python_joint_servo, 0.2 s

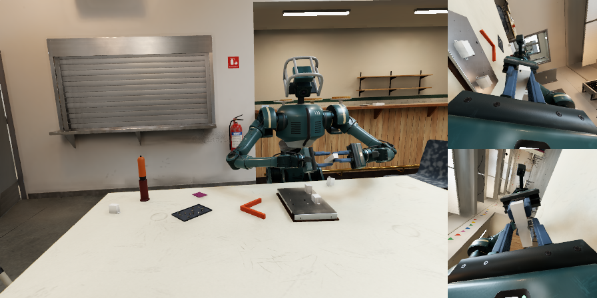R joints 38 41 -49 103 -43 46 -18, 430 -14 190, -1 100 0, 50 1 -87, 42. L joints 42 39 -49 99 -44 47 -17, 453 9 203, -1 -100 1, -50 1 87, 22. Torso joints 325. Base. Camera 1568 -572 467, -98 6 -18, 7 100 -4
right.servo_j([0.667, 0.721, -0.859, 1.797, -0.757, 0.802, -0.318])
right.gripper.move(0.042)
left.servo_j([0.733, 0.674, -0.863, 1.724, -0.761, 0.825, -0.292])
left.gripper.move(0.022)
torso.move(0.325)
base.move(0.000, 0.000, 0.000)

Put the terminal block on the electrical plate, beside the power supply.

right.gripper.move(0.014)
left.gripper.move(0.012)
